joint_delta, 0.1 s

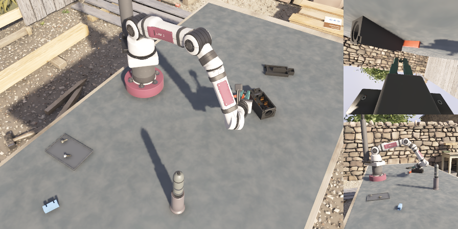R joints 57 70 75 25 107 -10, 379 -207 74, 51 80 -32, -86 49 -13, 13. Camera -66 -1007 880, 13 67 -73, 98 -18 0

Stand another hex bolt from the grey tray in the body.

R463526471532521561487
